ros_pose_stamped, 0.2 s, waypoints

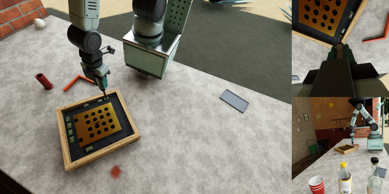R 348 -84 171, 0 0 -100, -2 -100 0, 29. Camera 604 231 644, -51 -19 -84, -44 89 6
pose: {position: {x: 0.3483, y: -0.0837, z: 0.1705}, orientation: {x: -1.000, y: 0.012, z: 0.000, w: 0.000}}
gripper: {position: 0.0293}

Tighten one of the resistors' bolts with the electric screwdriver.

pose: {position: {x: 0.3482, y: -0.0837, z: 0.1674}, orientation: {x: -1.000, y: 0.012, z: -0.002, w: 0.000}}
gripper: {position: 0.0000}
